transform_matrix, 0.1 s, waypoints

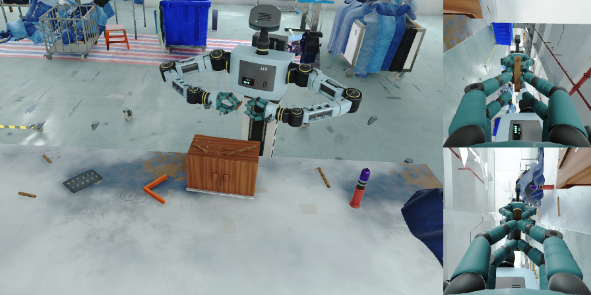R 403 -13 1076, 1 100 0, 1 0 -100, 0, tips 19 -5 130, 19 7 129, -19 6 129, -19 -5 130. L 402 50 1074, 0 -100 0, 0 0 100, 17, tips 18 17 131, 19 -16 131, -19 -17 131, -19 16 131. Base. Camera 1831 425 1832, -78 -27 -56, -36 93 5
right matrix: 1.000 0.007 0.011 0.403 -0.011 0.005 1.000 -0.013 0.007 -1.000 0.005 1.076; gripper: 0.000; thumb: 0.019 -0.005 0.130; index: 0.019 0.007 0.129; middle: -0.019 0.006 0.129; ring: -0.019 -0.005 0.130
left matrix: 1.000 0.005 -0.005 0.402 -0.005 -0.002 -1.000 0.050 -0.005 1.000 -0.002 1.074; gripper: 0.017; thumb: 0.018 0.017 0.131; index: 0.019 -0.016 0.131; middle: -0.019 -0.017 0.131; ring: -0.019 0.016 0.131
base: 0.000 0.000 0.000

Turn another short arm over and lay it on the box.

right matrix: 1.000 0.008 0.011 0.403 -0.011 0.005 1.000 -0.013 0.008 -1.000 0.005 1.075; thumb: 0.019 0.019 0.114; index: 0.019 -0.027 0.102; middle: -0.019 -0.028 0.102; ring: -0.019 0.029 0.103
left matrix: 1.000 0.008 -0.003 0.401 -0.003 -0.009 -1.000 0.050 -0.008 1.000 -0.009 1.075; thumb: 0.018 0.016 0.131; index: 0.019 -0.017 0.130; ring: -0.019 0.017 0.131
